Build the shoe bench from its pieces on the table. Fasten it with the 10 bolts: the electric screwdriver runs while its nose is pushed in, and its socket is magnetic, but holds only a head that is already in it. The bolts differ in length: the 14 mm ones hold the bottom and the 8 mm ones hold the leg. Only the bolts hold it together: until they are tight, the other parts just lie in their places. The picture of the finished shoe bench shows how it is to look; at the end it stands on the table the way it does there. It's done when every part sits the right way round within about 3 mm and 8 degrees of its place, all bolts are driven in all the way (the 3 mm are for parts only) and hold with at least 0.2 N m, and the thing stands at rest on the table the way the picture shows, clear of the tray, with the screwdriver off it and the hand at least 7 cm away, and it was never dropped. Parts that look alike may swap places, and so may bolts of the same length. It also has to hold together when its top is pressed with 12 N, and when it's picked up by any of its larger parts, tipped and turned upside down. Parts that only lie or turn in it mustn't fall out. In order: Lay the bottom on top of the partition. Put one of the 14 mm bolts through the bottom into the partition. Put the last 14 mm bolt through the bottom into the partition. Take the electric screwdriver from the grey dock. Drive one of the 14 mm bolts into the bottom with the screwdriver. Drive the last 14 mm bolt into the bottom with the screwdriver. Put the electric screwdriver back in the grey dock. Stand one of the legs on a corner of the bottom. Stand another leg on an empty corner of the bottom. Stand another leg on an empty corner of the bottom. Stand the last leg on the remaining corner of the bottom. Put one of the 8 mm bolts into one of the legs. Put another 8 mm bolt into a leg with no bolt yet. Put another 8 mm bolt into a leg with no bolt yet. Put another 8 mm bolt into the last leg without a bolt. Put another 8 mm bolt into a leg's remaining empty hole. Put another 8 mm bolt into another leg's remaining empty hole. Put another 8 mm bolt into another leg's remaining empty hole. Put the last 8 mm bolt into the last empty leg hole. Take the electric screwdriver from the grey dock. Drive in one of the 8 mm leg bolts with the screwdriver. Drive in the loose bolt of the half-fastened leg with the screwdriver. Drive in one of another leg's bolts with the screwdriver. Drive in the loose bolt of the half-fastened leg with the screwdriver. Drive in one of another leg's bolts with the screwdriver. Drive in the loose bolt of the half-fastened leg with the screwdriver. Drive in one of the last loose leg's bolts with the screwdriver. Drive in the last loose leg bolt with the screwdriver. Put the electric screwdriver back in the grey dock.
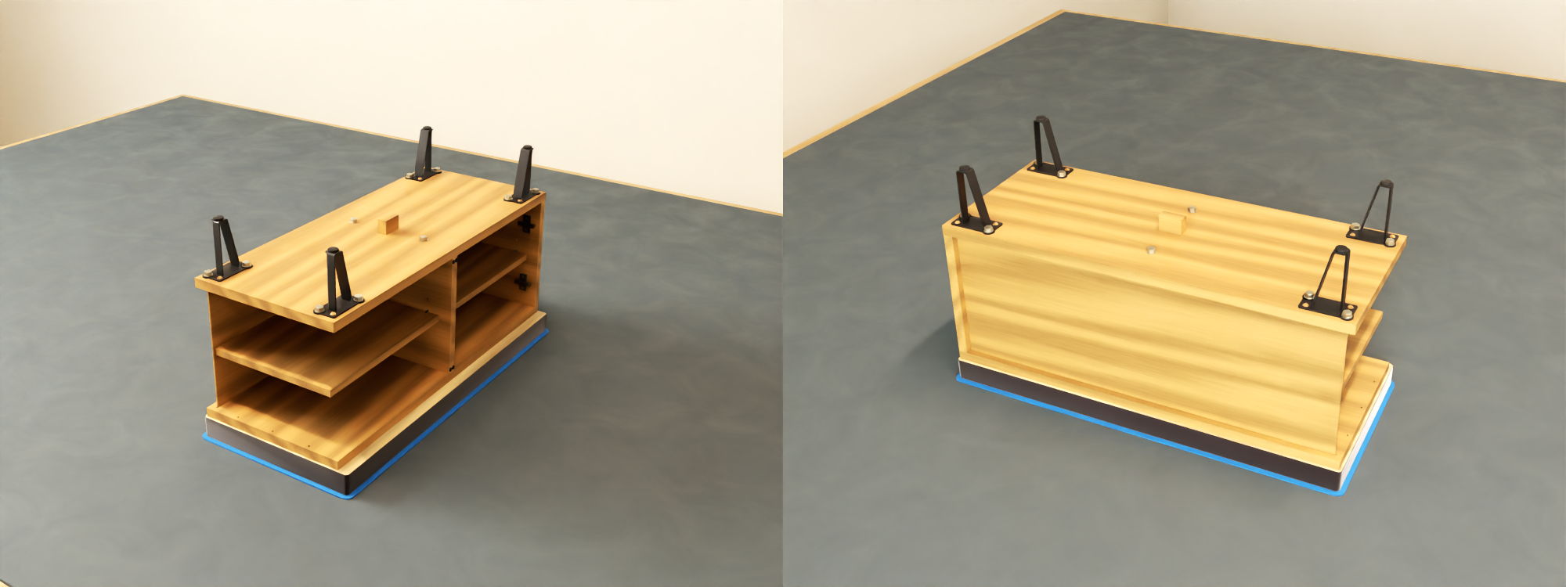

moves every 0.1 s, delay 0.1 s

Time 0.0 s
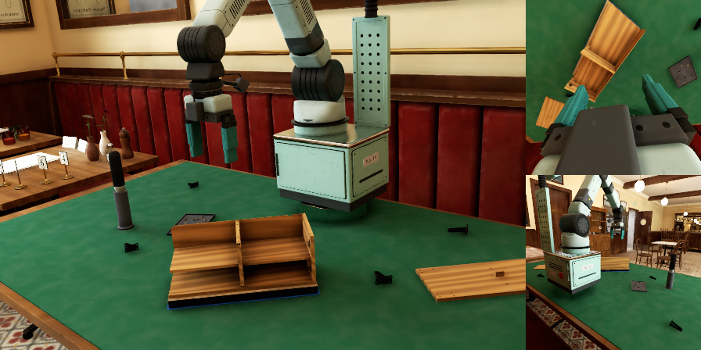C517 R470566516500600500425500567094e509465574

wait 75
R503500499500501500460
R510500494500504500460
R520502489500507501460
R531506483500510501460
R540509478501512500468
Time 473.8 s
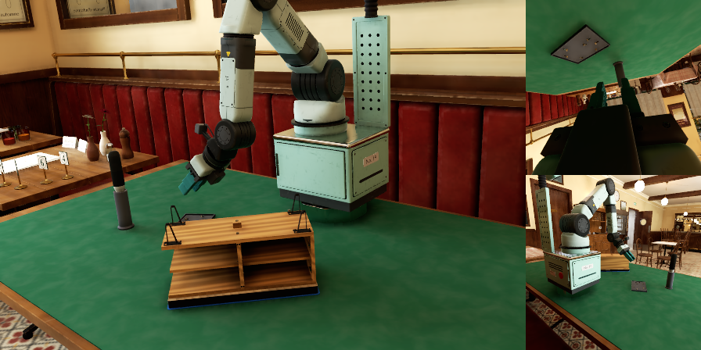C517 R442604575438564545439496421028e494486556

R480535534509505505500
R481535535508506505500
R484535532507506505500
R487535529506505504500
R491529524504504503500
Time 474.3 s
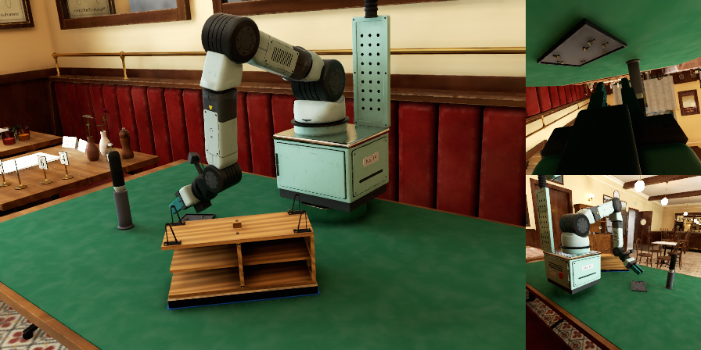C517 R432622592438551560431500428028e481512548

R494521517502503502500
R497512509501502501500
hold
hold
hold
R500500500
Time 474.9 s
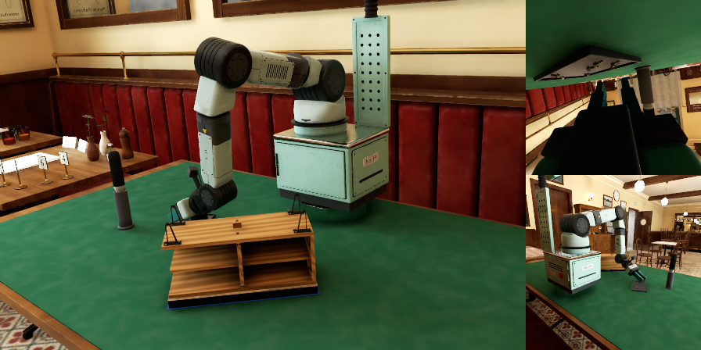C517 R430628596439549563428500430028e478520548

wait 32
R500501500500500500483
R499502500
R499504499
R498505498
R498505498
R499505499
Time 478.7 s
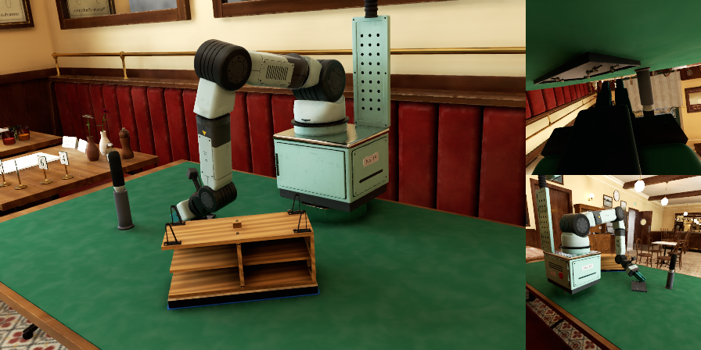C517 R429630596439548563428500430011e477522548

R500505500
R500505500
R500504500
R500504500
R500504500
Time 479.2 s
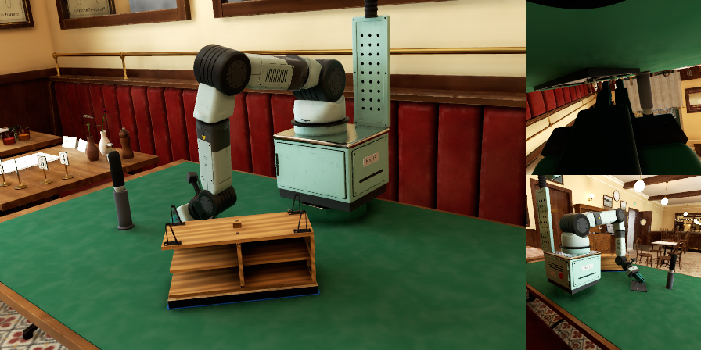C517 R429632596439548563428500430011e477524547

hold
hold
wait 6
R500501500
R499502500
R500503500
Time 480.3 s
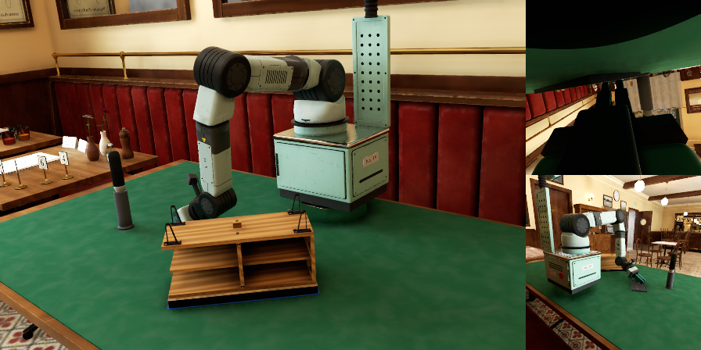C517 R429634596439548563428500430011e477525547

R500503500
R500500500
hold
hold
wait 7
R500500500500500500497
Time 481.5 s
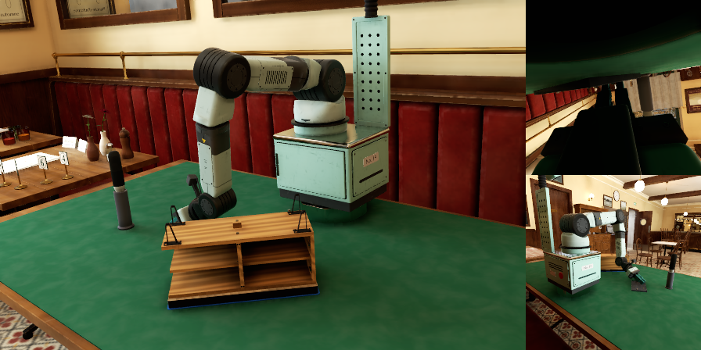C517 R429634596439548563428500430011e477525547

hold
R500500500500500500497
hold
hold
hold
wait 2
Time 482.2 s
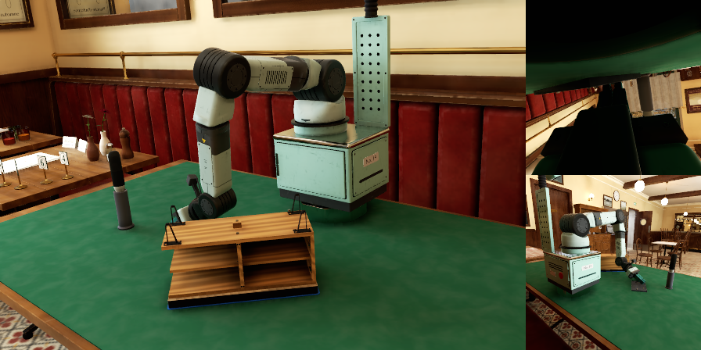C517 R429634596439548563428500430006e477525547

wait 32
R500494499499501500500
R500485497497502500500
R500479488490506503500
R500477477482512506500
R502477472478516508500
R504476471476519508500
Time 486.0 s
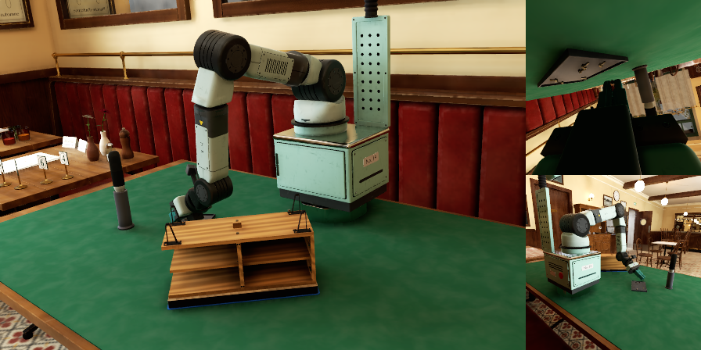C517 R429625589444557560421484441006e478509552

R506477471476520508500
R507477471477521508500
R508478472478523508500
R508478471479524508500
R508479470480524507500
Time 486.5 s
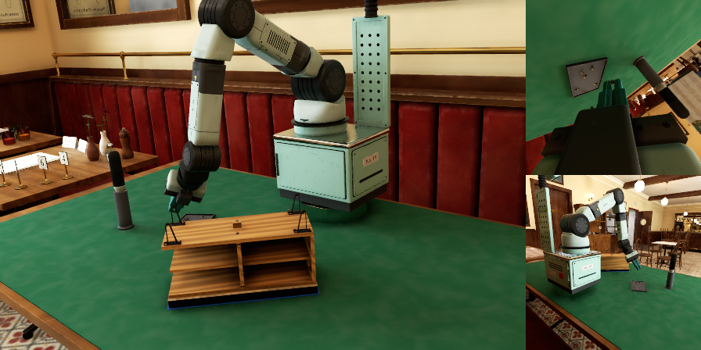C517 R434612574457575550411456489006e483491562

R508479470480525507500
R509480471481526506500
R510481472483526505500
R510483472484527505500
R510484471484528505500
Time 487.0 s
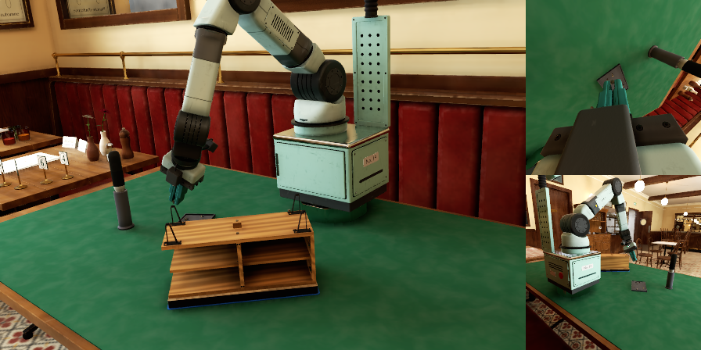C517 R440601558470587539424453545006e487481568

R511485470484529504500
R510485471485529503500e504492508
R511488472485529503500
R511490472486529502500
R512492470486528501500
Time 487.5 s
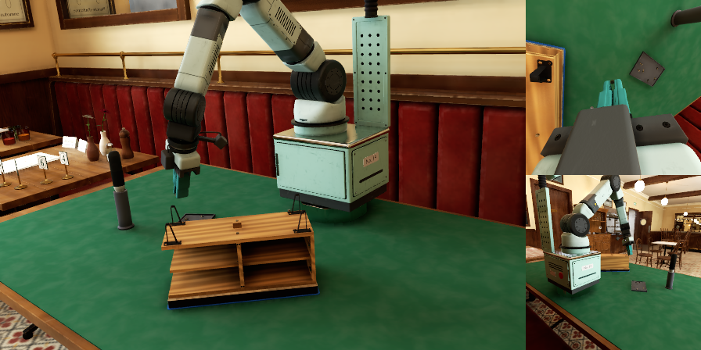C517 R446594543482595526464469588006e490477571

R512494470486529501500
R512497471486528501500
R511500472486526500500
R509502475487522499500
R506504481490516499500
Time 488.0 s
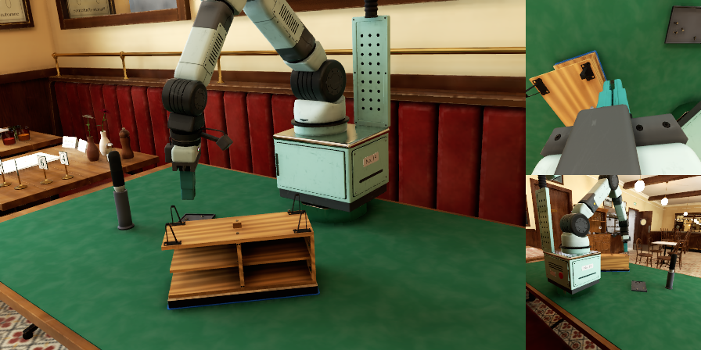C517 R453592528491599507513494599006e492476570

R503503489494509500500
hold
R500500500
hold
hold
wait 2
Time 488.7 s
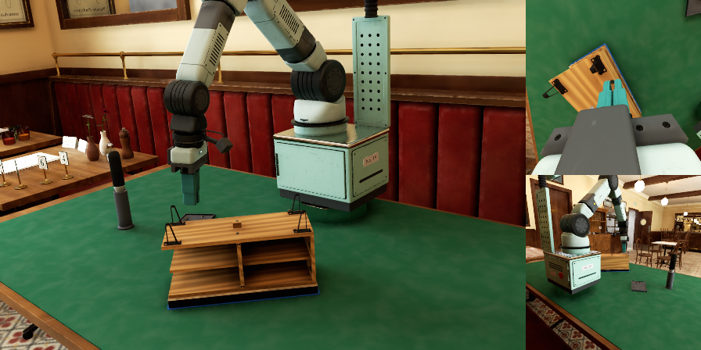C517 R454593524492600501524501597006e492476570

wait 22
R499503497
R497506492
R495511489
R493515487
R494516490
R496514494
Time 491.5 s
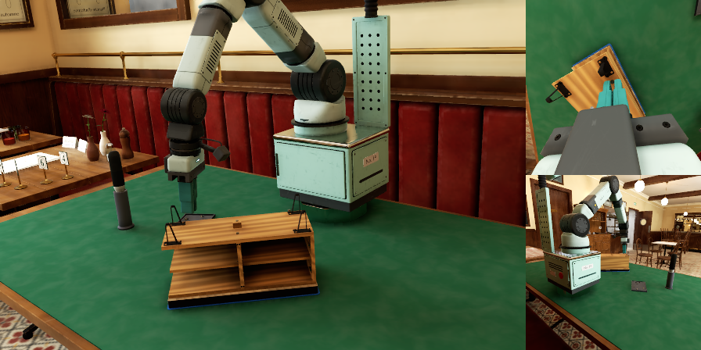C517 R452598519493600501524501597006e489482565

R498510498
R500506500
hold
R500502500
R500502500
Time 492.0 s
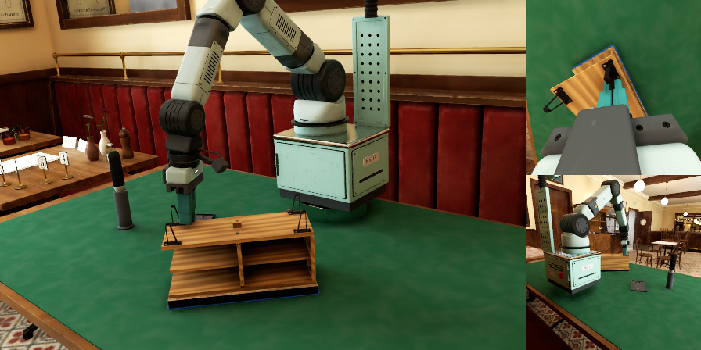C517 R452602518493600501524501597006e488484563

hold
R500501501
hold
R500500500
R500500500
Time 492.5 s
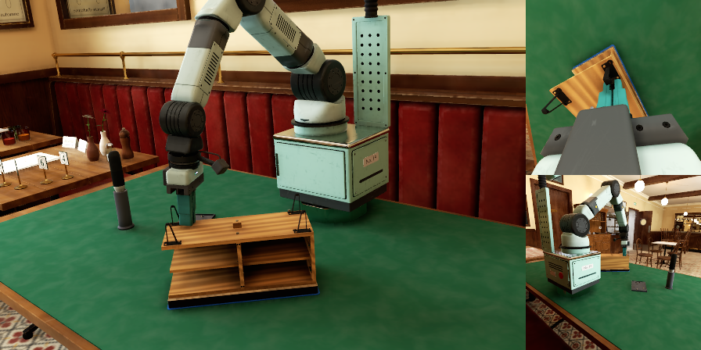C517 R452603518492600501524501597006e488484563

hold
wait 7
R500501500
R500501500500501500516
hold
R500500500500500500500
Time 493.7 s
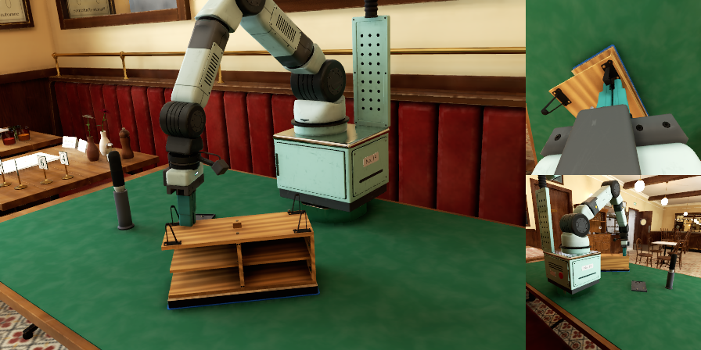C517 R452603518492600501524501597007e488484563

hold
hold
hold
hold
hold
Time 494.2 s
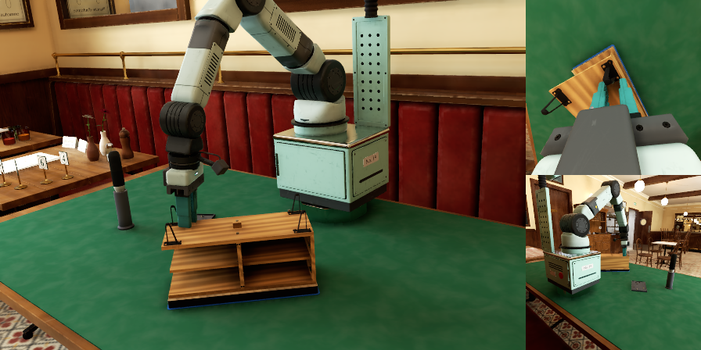C517 R452603518493600501524501597022e488484563

hold
hold
hold
hold
hold
